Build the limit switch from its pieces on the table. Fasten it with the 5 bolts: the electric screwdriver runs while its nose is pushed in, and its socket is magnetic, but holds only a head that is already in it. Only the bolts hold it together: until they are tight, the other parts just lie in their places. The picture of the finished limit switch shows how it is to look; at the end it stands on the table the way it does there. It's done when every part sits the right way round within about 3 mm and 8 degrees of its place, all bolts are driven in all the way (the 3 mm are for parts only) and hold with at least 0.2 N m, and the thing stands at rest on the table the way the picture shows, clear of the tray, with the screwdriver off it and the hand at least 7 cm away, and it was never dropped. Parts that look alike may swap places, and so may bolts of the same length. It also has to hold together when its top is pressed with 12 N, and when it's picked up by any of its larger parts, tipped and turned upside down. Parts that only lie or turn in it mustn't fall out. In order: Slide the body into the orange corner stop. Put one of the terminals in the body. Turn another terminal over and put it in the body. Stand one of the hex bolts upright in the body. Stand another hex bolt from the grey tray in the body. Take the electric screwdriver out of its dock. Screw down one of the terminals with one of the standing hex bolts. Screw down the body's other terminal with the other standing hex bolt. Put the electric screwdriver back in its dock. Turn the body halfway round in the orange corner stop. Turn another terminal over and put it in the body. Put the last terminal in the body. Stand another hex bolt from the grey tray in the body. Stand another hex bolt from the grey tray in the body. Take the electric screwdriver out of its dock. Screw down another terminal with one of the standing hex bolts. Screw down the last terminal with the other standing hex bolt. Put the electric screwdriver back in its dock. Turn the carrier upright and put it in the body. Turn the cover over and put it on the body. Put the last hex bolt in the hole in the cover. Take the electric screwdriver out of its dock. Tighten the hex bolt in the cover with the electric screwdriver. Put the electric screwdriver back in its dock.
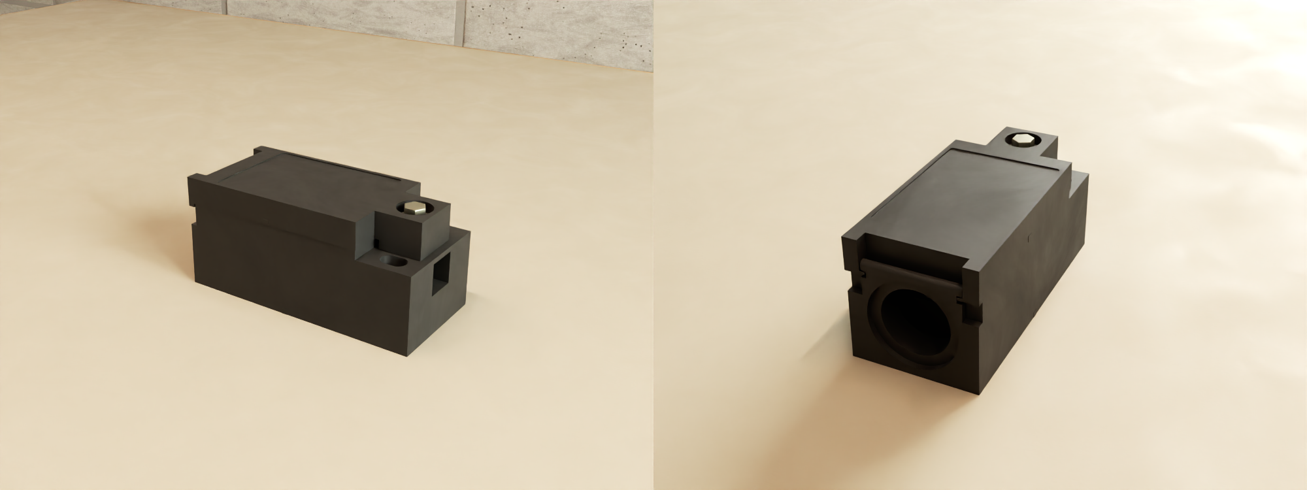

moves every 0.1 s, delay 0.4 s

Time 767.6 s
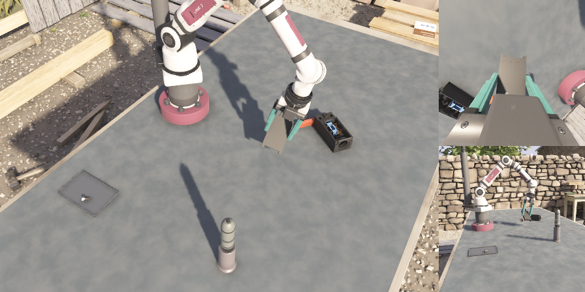C547 R549697448478597507407477529060

R549503523488476491500
R542507526493480492500
R531508523496485494500
R520507517498489496500
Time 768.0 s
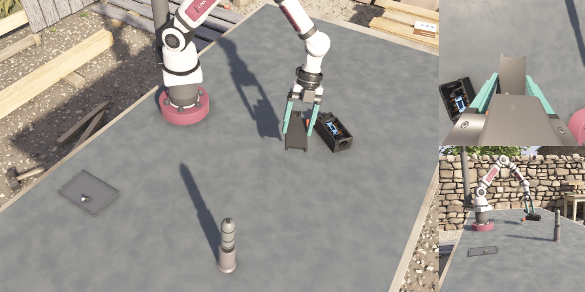C547 R563694446490592462401489501060

R511504510499494498500
R504502504
hold
hold
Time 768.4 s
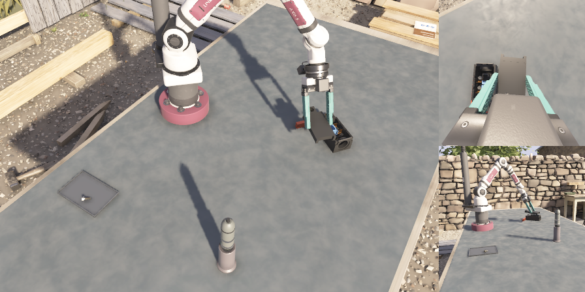C547 R581696455512586450403498474060

hold
hold
hold
hold
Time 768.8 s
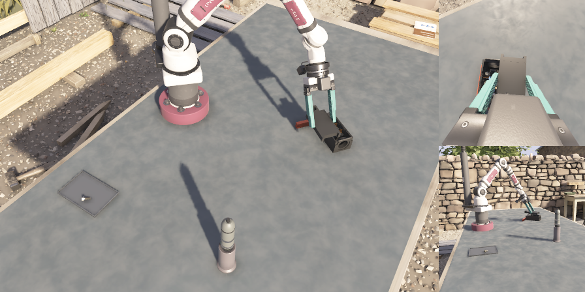C547 R584698458516585450405499469060

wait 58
R505500501
R511501503
R519502505499499500500
R526502507
R526504507
R521507506
R513508504
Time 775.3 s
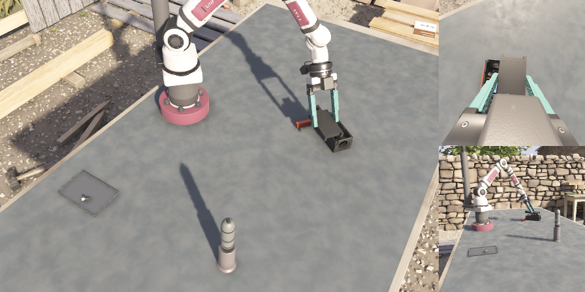C547 R587698459515585450405499469060

R505506502500499499500
R501504501
hold
hold
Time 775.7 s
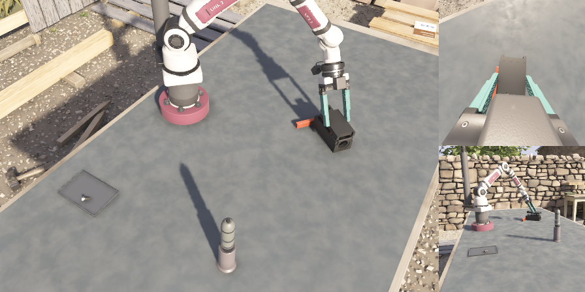C547 R596700461515585449405498469060

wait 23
R500502500499500499500
R500503500
R500503500
R500503501
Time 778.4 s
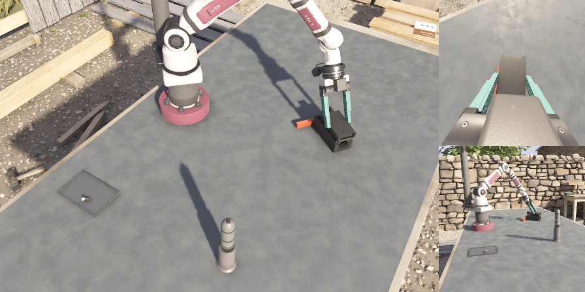C547 R597702462516584449405499468060

hold
R501501500
R500502500
R500502500499500500500
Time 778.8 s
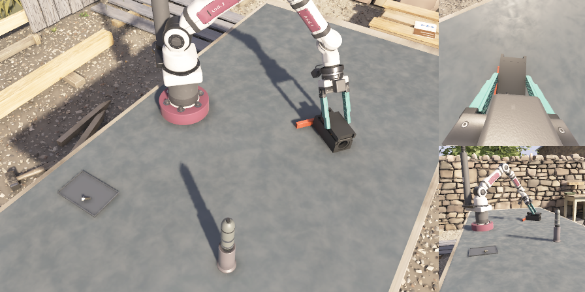C547 R597703462517584448405500468060

R500501501
R499501502498500499500
R499502502497500499500
R500502501496500499500
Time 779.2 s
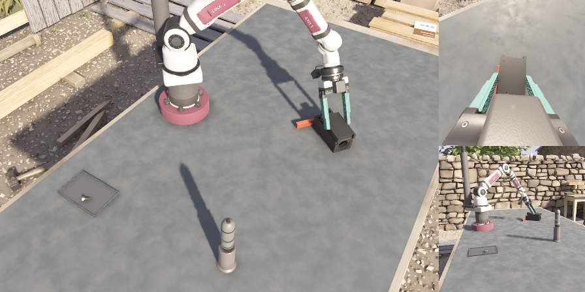C547 R597704462517584448405500468060

R500502500497500499500
R500502500498500499500
hold
R500501500499500500500
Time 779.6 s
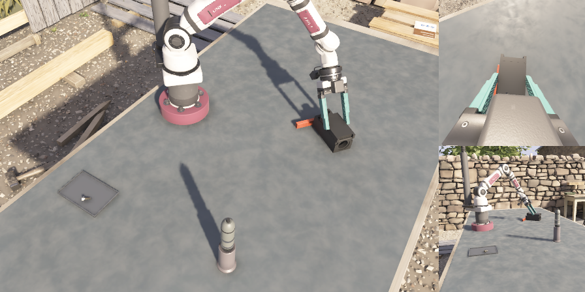C547 R597705463518582445405499468060

hold
hold
hold
hold
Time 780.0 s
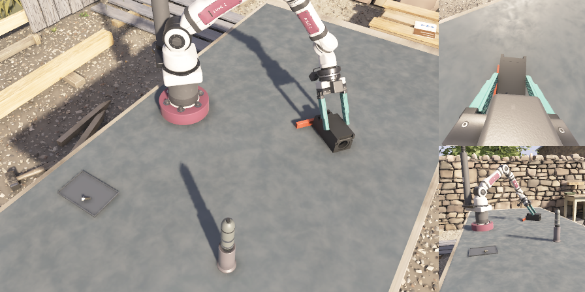C547 R597705463519580443405500468060

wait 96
R500501500500500500520
hold
hold
hold
R500498500
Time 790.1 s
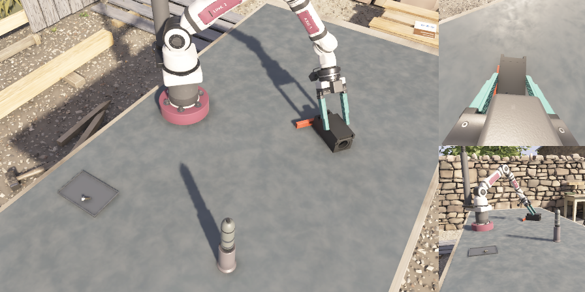C547 R597705463519580443405500468060

R499495501
R498491500
R497487496500499502500
R494484488500499504500
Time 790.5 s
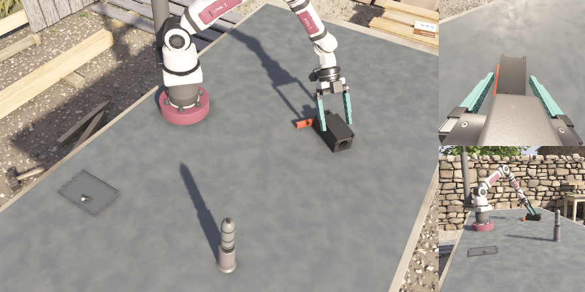C547 R597705463519580443405500468080

R490483477500498506500
R485485467500497508460
R480487459501496510460
R477489454501496511460
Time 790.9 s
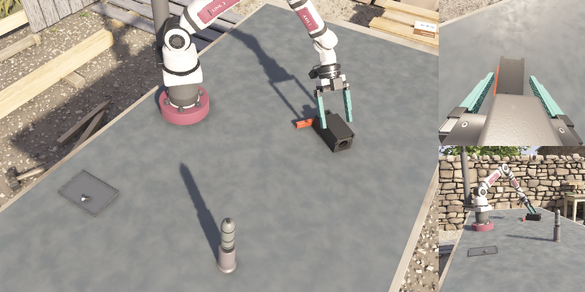C547 R596702462518580443405499468080

R475491453502495512460
R473492454502495512465
R470494454502494511500
R468495455503494510500
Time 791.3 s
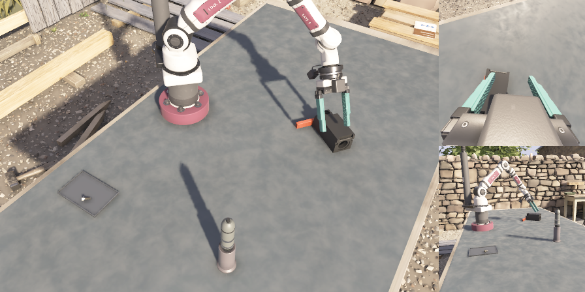C547 R590695449512582444408489463067

R465495456503494510500
R463496458503493510500
R461496461504493510500
R460496463504493509500
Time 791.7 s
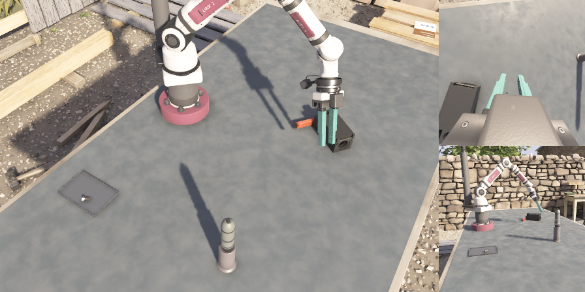C547 R579692429503585448414476455019

R458497465505493509500
R456498466505492508500
R454498467505492508500
R453498470505492507500
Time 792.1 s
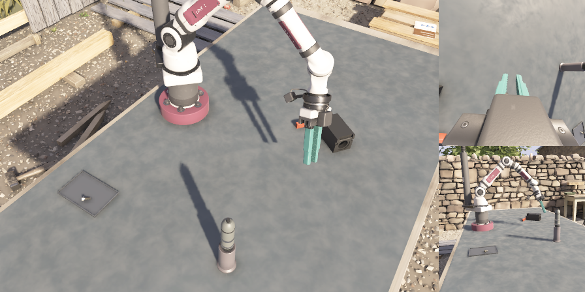C547 R563690412496588453423468445018

R452499472505491507500
R451500475505491506500
R450500478505491506500
R449500481505491505500
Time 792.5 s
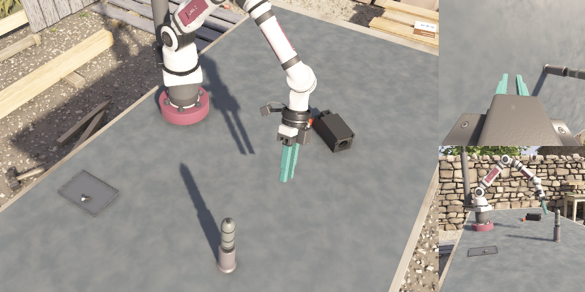C547 R545689397491591460434464434018

R447502483506490505500
R446504485506490504500
R446504487505491504500
R446504490505490503500
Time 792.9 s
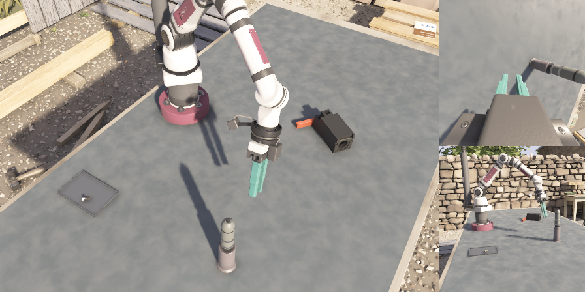C547 R524689387489593466447466423018

R446505494505490503500
R445507498505490502500
R445508502505490502500
R446508504504490502500
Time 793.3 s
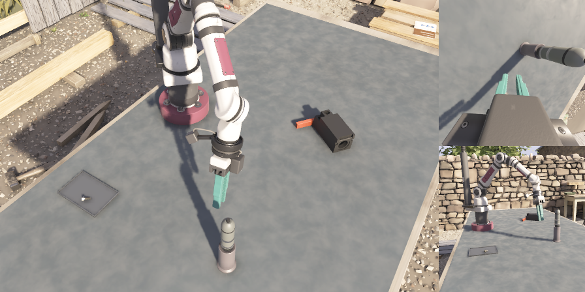C547 R505690381489595472458470414018

R446508506504489501500
R447508508504489501500
R448509510503490501500
R448510512503490500500
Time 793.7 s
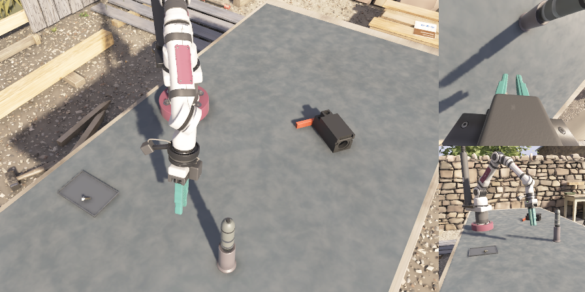C547 R479693379491597478475476406018

R448511516503489500500
R448511519502489500500
R450511521502490500500
R451512523501490499500
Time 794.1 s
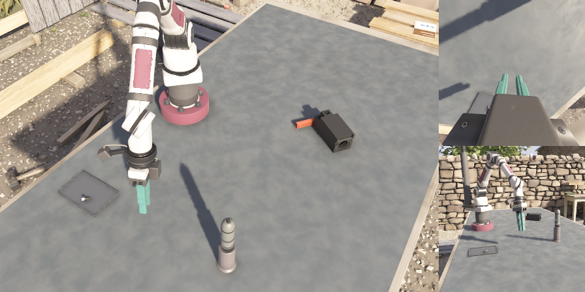C547 R457696383494598482490481402018

R453513525501490499500
R458514526501490500500
R465512525500491500500
R472510521500493500500
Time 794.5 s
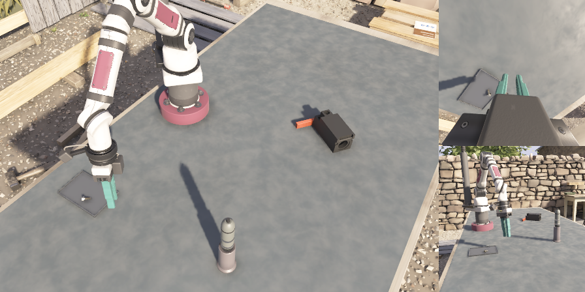C547 R435700390498599484505484401018

R481509515500496500500
R489506509500498500500
R495503505
hold
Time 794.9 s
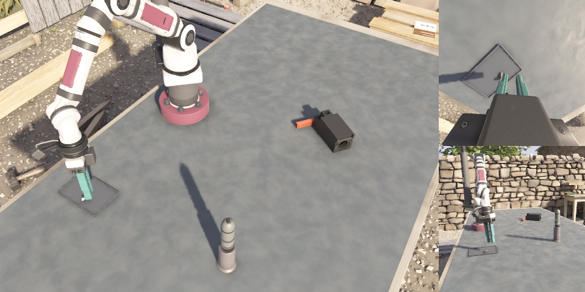C547 R418706401502599484519484403018

hold
hold
hold
hold
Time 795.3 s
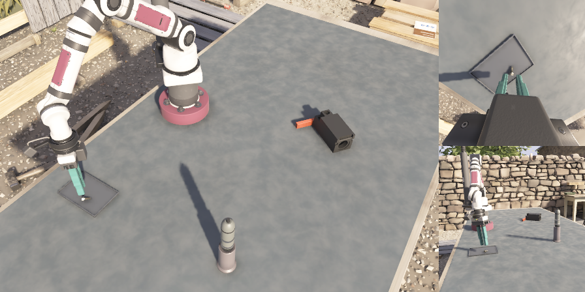C547 R412708405503599484523484404018

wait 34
R499506498
R497519495
R496526494
R496519496
R498508498
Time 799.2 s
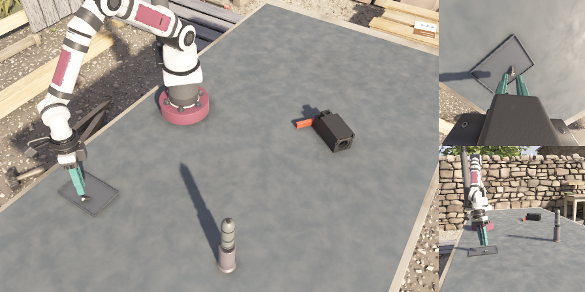C547 R412708405503599484523484404018

hold
R500500500
hold
hold
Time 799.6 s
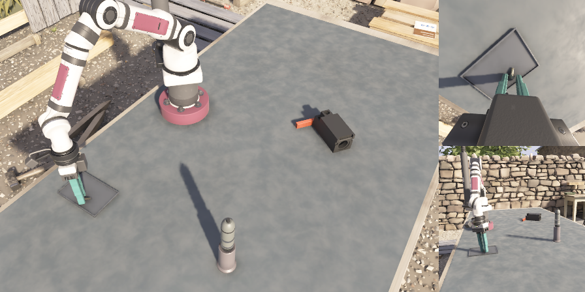C547 R410717404503599485523484404018

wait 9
R500500500500500500482
hold
hold
hold
hold
